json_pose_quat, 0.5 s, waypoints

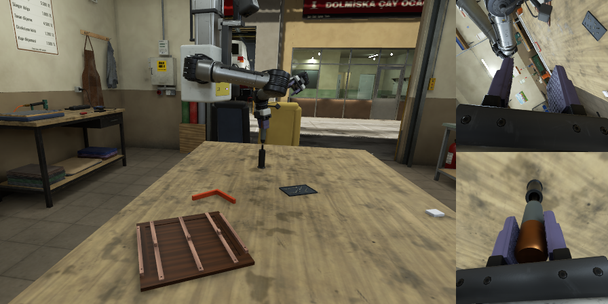R 301 111 1008, 14 15 -98, 75 -67 0, 30. L 421 288 1215, -27 -89 -37, 61 14 -78, 44. Base. Camera 606 -1360 1235, -32 91 -25, 94 34 2
{"right": {"position": [0.301, 0.111, 1.008], "rotation": [0.039, -0.908, -0.407, -0.094], "gripper": 0.030}, "left": {"position": [0.421, 0.288, 1.215], "rotation": [0.078, 0.346, 0.752, -0.555], "gripper": 0.044}, "base": [0.000, 0.000, 0.000]}

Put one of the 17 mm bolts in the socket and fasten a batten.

{"right": {"position": [0.301, 0.112, 1.098], "rotation": [0.040, -0.908, -0.407, -0.094], "gripper": 0.000}}
